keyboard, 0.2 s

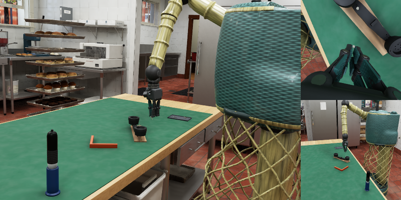R 44 402 1630, 8 99 6, -59 0 81, 6. Base. Camera 523, 1 20 98, 100 -5 0

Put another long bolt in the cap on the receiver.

> a10 r2 s26 k2 q7 j2 x6
